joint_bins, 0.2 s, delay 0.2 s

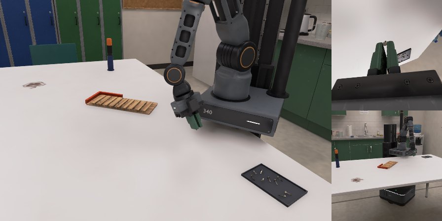R joints 29 23 142 39 38 59, 298 -48 75, -3 47 -88, -82 49 29, 6. Torso joints 480. Base. Camera 1028 218 469, -81 -43 -41, -48 88 3

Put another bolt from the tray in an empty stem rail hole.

147 129 120 95 126 157 0 128 128 128 128
